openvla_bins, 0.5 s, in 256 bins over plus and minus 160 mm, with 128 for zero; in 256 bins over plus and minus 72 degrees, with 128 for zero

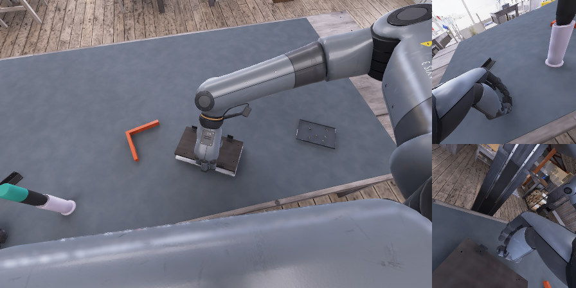R -12 53 629, 0 45 89, -26 86 -44, 10, tips 17 33 123, 25 60 124, 6 60 124, -13 41 66. L -662 287 602, 30 41 86, 23 84 -48, 6, tips 16 -30 124, 25 -62 125, 6 -44 67, -13 -40 60. Base. Camera 692, 0 -46 -89

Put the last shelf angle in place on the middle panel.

128 128 128 128 128 128 26 128 128 128 128 128 128 128 128 128 128 128 128 130 127 126 130 102 152 0 129 128 129 128 128 128 128 128 127 128 127 127 128 128 128
